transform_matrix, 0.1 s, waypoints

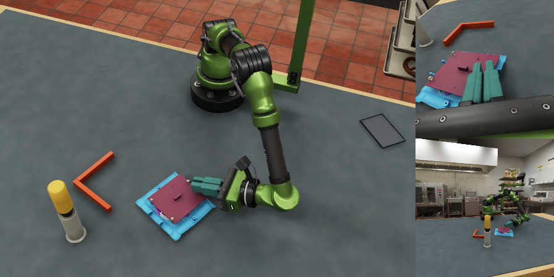R 372 79 48, 0 -97 -25, -100 0 0, 6. Camera 990 333 993, -61 -23 -76, -35 94 0
matrix: -0.001 -1.000 -0.002 0.372 -0.250 0.002 -0.968 0.079 0.968 -0.001 -0.250 0.048; gripper: 0.006

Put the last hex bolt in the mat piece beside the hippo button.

matrix: -0.001 -1.000 -0.002 0.372 -0.250 0.002 -0.968 0.078 0.968 -0.001 -0.250 0.049; gripper: 0.004
